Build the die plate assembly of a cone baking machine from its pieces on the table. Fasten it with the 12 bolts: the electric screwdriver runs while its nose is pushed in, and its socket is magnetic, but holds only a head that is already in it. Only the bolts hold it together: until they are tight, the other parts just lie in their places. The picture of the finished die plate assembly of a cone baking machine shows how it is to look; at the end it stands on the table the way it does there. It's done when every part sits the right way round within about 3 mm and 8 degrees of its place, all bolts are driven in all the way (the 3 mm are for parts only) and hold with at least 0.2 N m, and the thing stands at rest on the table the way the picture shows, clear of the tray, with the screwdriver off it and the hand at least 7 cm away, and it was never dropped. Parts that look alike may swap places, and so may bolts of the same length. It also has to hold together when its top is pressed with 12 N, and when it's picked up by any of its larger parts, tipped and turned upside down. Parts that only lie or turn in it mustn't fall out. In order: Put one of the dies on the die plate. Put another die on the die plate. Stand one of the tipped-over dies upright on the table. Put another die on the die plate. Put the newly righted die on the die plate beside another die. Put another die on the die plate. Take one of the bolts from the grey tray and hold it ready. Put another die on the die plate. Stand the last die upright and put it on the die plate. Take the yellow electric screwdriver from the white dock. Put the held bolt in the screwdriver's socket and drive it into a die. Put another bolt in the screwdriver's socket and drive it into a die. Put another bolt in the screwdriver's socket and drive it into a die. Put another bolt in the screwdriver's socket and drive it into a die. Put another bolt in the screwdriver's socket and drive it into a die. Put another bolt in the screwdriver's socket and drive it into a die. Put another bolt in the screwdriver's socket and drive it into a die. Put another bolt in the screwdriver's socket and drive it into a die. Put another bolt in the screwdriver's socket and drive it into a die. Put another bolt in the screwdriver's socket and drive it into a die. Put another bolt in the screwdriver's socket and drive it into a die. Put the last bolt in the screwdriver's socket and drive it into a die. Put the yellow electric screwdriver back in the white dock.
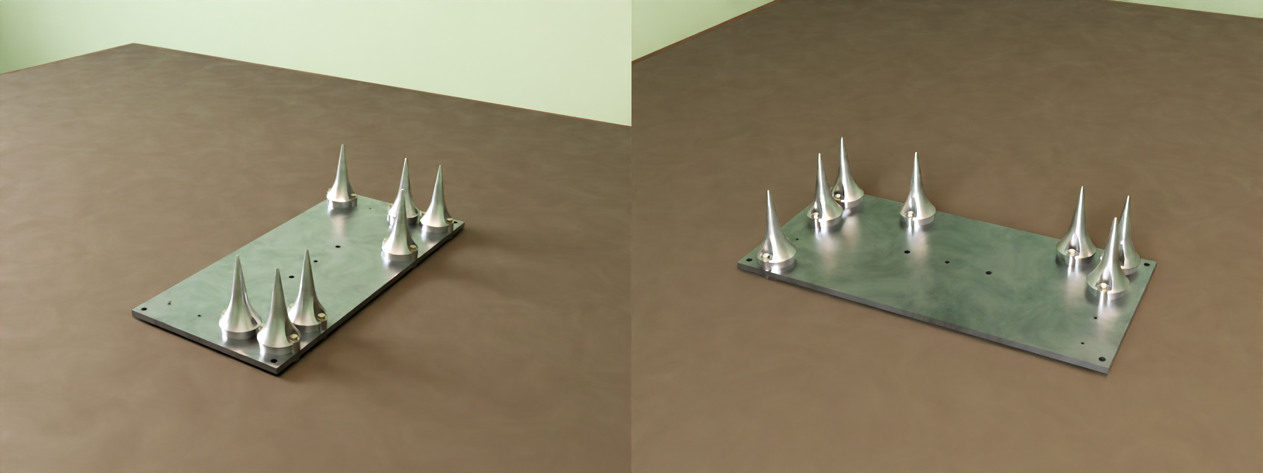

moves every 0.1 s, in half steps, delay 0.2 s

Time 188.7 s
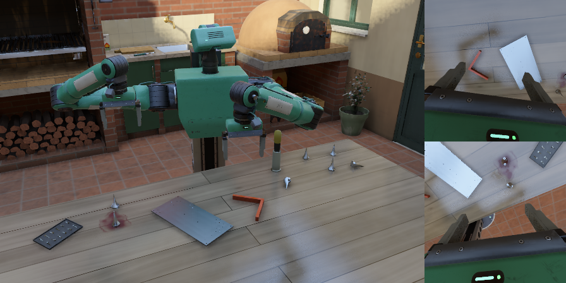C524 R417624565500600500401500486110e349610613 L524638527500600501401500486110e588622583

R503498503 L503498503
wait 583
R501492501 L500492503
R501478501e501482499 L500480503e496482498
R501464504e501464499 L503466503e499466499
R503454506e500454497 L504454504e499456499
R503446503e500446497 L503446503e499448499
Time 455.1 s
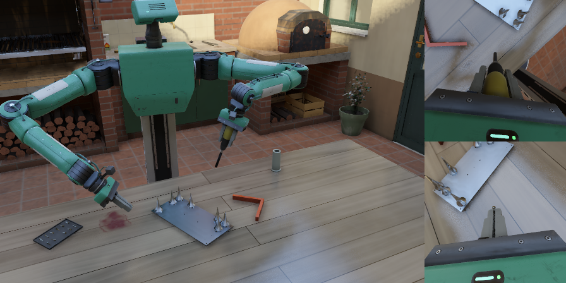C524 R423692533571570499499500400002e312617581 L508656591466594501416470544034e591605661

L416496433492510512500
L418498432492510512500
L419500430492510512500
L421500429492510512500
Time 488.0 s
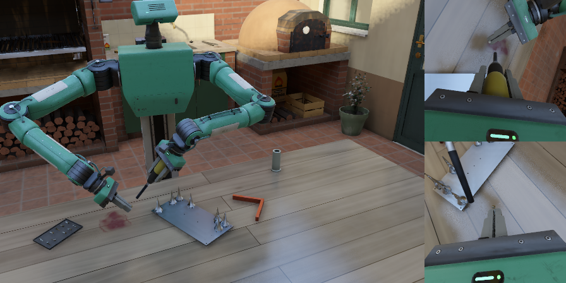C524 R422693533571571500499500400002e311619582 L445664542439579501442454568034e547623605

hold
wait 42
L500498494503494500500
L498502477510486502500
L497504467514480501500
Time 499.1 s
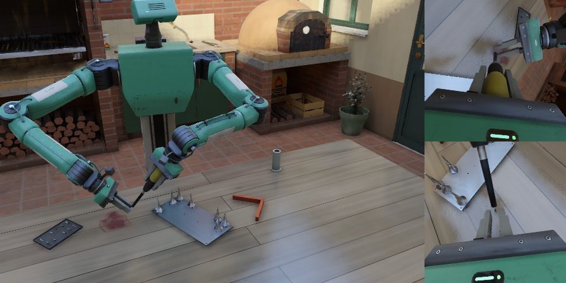C524 R422693533571571500499501400014e311619582 L442667533439579500432447550034e540623601

R486488502 L550474501502500496500
R469488502 L572482501501500483500
R445494499501504507500 L591492501500500470500e527454505
R422508498506510521500 L603498503500500465500
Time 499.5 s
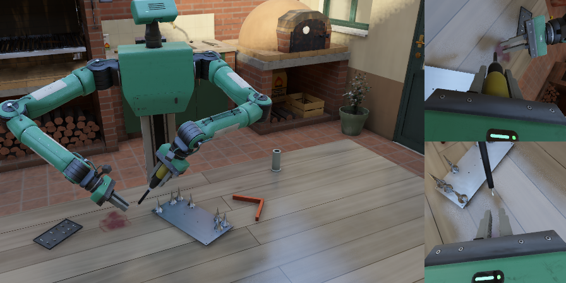C524 R418691533571571500499500400014e308617584 L452663532443582500429451550034e545619603

R405520498509514533500 L612502503500500465500
R397528497510514537500 L615506503500500465500e526462511
R393528496510516537500 L615504503499500463500
R388528494510516537500 L615500503500500462500
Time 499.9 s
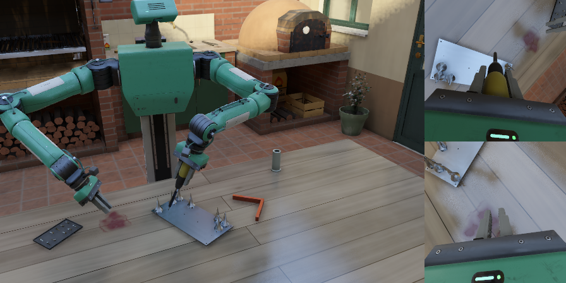C524 R400694532557582498491504401014e303612588 L473664532464593500419469550034e550612605

R388528494510516537503 L612502506501500463500e518468511
R390528496507518537500e493484507 L602514507500500467500
R391524497504518537495 L582526506498500474500
R391522497504518540500 L546542506501500486500
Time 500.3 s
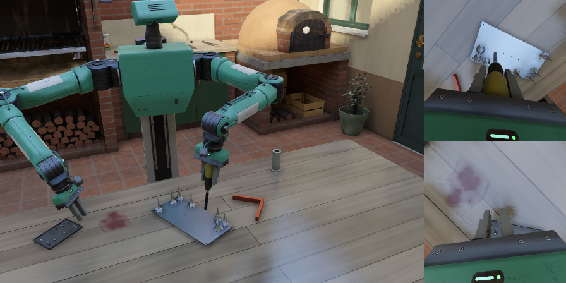C524 R376701531533594499477508403017e299609591 L497665532491600500414492550034e556604608

R397526500503518538500 L518554508
R412526499502514528500 L505542506
R435530500501508518500 L503526506
R467530500501504510500e512506486 L501510504
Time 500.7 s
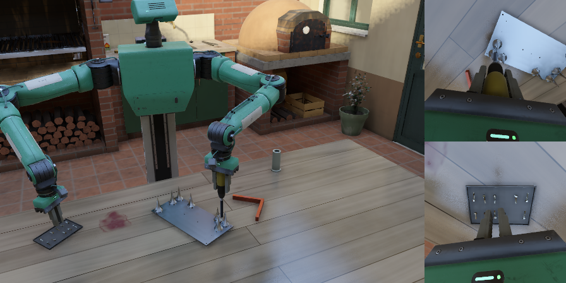C524 R353706530506600499462502407012e297606594 L506675533500600500413500550034e558605610

R492526500
R501512501
hold
hold
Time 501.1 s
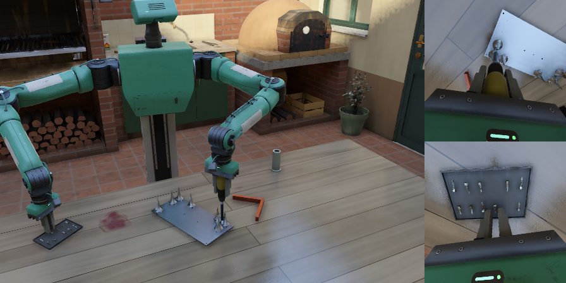C524 R346713530500600501460501408012e298607593 L506678533500600500413500550034e558607610

hold
hold
hold
hold
hold
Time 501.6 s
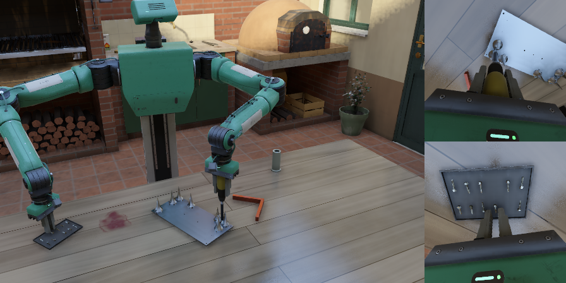C524 R346713530500600500460500408012e298607593 L506678533500600500413500550034e558607610

hold
hold
hold
hold
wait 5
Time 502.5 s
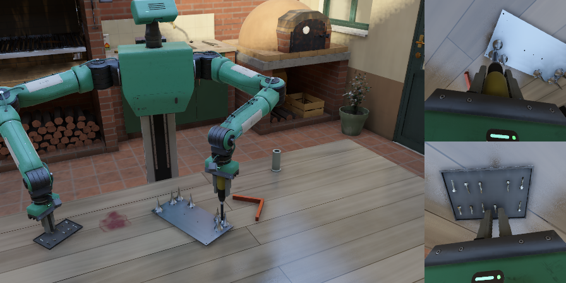C524 R346713530500600500460500408012e298607593 L506678533500600500413500550034e558607610

hold
hold
hold
hold
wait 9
